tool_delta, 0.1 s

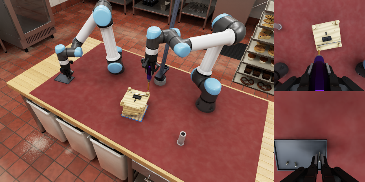R -566 1103 1304, 1 100 0, 94 -1 -33, 6. L 97 806 1017, -2 100 1, -86 -2 51, 30. Camera 1143, 1 70 72, 100 -2 0

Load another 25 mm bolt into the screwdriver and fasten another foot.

R500500500500500500501 L500500499500500500490
